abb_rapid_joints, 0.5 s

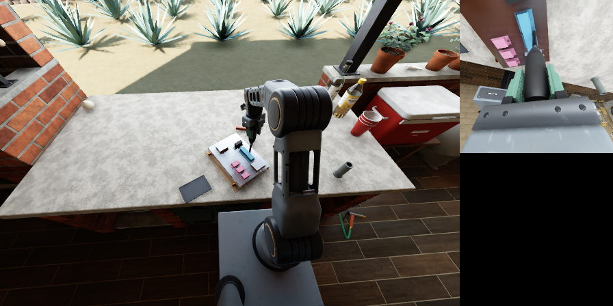R joints -3 31 93 -5 65 -26, 522 10 215, -15 -9 -98, 53 -85 0, 37. Torso joints 506. Base. Head -4 54. Camera 13 161 764, 59 -4 -81, -7 -100 0
MoveAbsJ [-3.2,31.1,93.1,-5.2,64.7,-26.2], vmax, fine, tool0;
g_MoveTo 37.3;
Set_torso [505.8];
Set_base [0.0,0.0,0.0];
Set_head [-3.9,54.0];

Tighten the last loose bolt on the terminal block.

MoveAbsJ [-3.2,31.7,93.5,-5.2,63.7,-26.0], vmax, fine, tool0;
g_MoveTo 0.0;
Set_base [0.1,0.0,0.0];
Set_head [-4.1,54.0];
